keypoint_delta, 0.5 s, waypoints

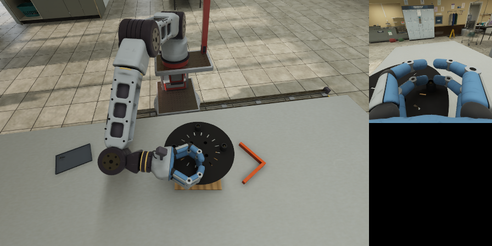R 43 464 203, 99 13 -4, -5 3 -100, 10, tips 18 -13 130, 18 13 131, -18 13 131, -18 -13 131. Base. Camera 672, -2 78 62, 100 3 0

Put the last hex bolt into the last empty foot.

R499478507499500504499500495t500500501i500500500m500500500r500500500 B500500500
